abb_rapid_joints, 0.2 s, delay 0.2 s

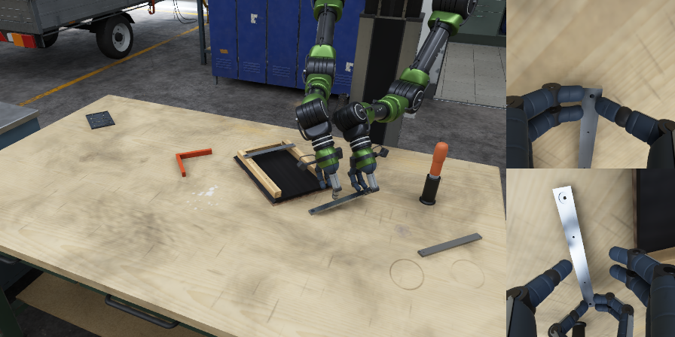R joints -12 50 46 28 -67 153, 743 -7 62, -16 15 -98, -77 -63 3, 41, tips 0 -30 145, 12 29 146, -12 29 147. L joints -21 35 67 -42 -85 -122, 681 84 35, -1 15 -99, 74 66 9, 10, tips 0 13 129, 12 -14 131, -12 -14 130. Torso joints 518. Base. Camera 1758 188 764, -78 -34 -53, -40 92 0
T_ROB_R: MoveAbsJ [-12.0,49.8,46.2,27.8,-66.6,153.0], vmax, fine, tool0;
T_ROB_R: g_MoveTo 41.3;
T_ROB_R: Set_thumb [0.0,-29.6,145.4];
T_ROB_R: Set_index [11.5,28.8,146.4];
T_ROB_R: Set_middle [-11.5,28.9,146.8];
T_ROB_L: MoveAbsJ [-21.5,35.1,67.3,-42.5,-85.1,-121.9], vmax, fine, tool0;
T_ROB_L: g_MoveTo 10.2;
T_ROB_L: Set_thumb [0.0,13.0,128.8];
T_ROB_L: Set_index [11.5,-14.4,130.6];
T_ROB_L: Set_middle [-11.5,-14.2,130.2];
Set_torso [517.7];
Set_base [0.0,0.0,0.0];

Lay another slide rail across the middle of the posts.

T_ROB_R: g_MoveTo 42.0;
T_ROB_R: Set_thumb [0.0,-29.8,145.5];
T_ROB_R: Set_index [11.5,29.3,146.3];
T_ROB_R: Set_middle [-11.5,29.0,146.2];
T_ROB_L: MoveAbsJ [-22.8,34.0,69.3,-41.7,-83.8,-124.1], vmax, fine, tool0;
T_ROB_L: g_MoveTo 0.0;
T_ROB_L: Set_thumb [0.0,4.6,123.7];
T_ROB_L: Set_index [11.5,-7.3,127.4];
T_ROB_L: Set_middle [-11.5,-8.9,127.6];
Set_base [0.2,0.1,0.0];
